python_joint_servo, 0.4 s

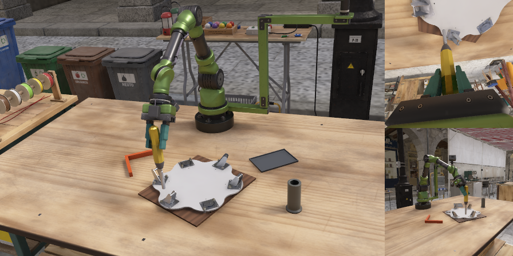R joints 5 19 8 98 -10 33 -12, 541 24 205, 57 6 -82, -10 100 0, 34. Camera 1436 589 783, -80 -39 -45, -39 92 -10
arm.servo_j([0.086, 0.340, 0.144, 1.704, -0.171, 0.573, -0.202])
arm.gripper.move(0.034)

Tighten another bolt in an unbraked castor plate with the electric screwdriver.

arm.servo_j([0.207, 0.226, 0.147, 1.859, -0.082, 0.522, -0.287])
arm.gripper.move(0.000)
